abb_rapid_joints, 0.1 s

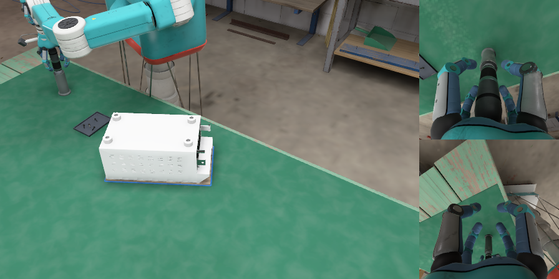R joints 74 87 -69 126 -83 82 102, 369 -342 189, 0 0 -100, -67 74 0, 42, tips 0 -28 124, 27 0 123, 0 28 123, -27 0 123. L joints 85 12 -72 87 -98 90 44, 385 -58 131, 0 0 -100, 69 -72 0, 60, tips 0 36 123, 37 0 123, 0 -37 123, -37 0 123. Torso joints 413. Base. Camera 565 1301 848, -40 -64 -66, -85 53 0
T_ROB_R: MoveAbsJ [73.7,87.4,-69.3,125.5,-83.1,82.3,102.3], vmax, fine, tool0;
T_ROB_R: g_MoveTo 42.1;
T_ROB_R: Set_thumb [0.0,-27.8,123.7];
T_ROB_R: Set_index [27.4,0.0,122.8];
T_ROB_R: Set_middle [0.0,27.7,123.3];
T_ROB_R: Set_ring [-27.4,0.0,123.2];
T_ROB_L: MoveAbsJ [85.4,12.5,-72.3,86.7,-97.7,90.1,44.0], vmax, fine, tool0;
T_ROB_L: g_MoveTo 59.6;
T_ROB_L: Set_thumb [0.0,36.4,123.2];
T_ROB_L: Set_index [36.7,0.0,123.3];
T_ROB_L: Set_middle [0.0,-36.7,123.0];
T_ROB_L: Set_ring [-36.6,0.0,123.2];
Set_torso [413.4];
Set_base [0.0,0.0,0.0];

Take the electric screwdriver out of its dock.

T_ROB_R: g_MoveTo 42.4;
T_ROB_R: Set_thumb [0.0,-27.9,123.7];
T_ROB_R: Set_index [27.5,0.0,122.8];
T_ROB_R: Set_middle [0.0,27.8,123.3];
T_ROB_R: Set_ring [-27.3,0.0,123.1];
T_ROB_L: g_MoveTo 51.2;
T_ROB_L: Set_thumb [0.0,31.5,123.1];
T_ROB_L: Set_index [31.8,0.0,123.3];
T_ROB_L: Set_middle [0.0,-31.8,123.0];
T_ROB_L: Set_ring [-31.7,0.0,123.2];
